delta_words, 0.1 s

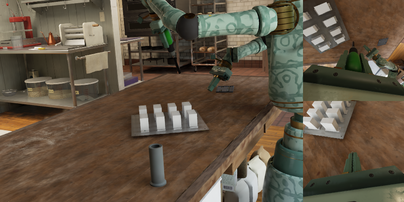R 268 392 1697, -62 72 -32, -46 0 89, 2. L 64 136 1537, 28 92 28, 45 -38 81, 34. Base. Camera 476, -2 25 97, 100 7 0

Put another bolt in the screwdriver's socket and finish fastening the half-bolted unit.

R left 7 down 2 near 9 ccw 1 tipleft 1 close 2 L right 27 down 24 away 37 tipaway 3 cw 5 tipright 3 close 33 B500500500
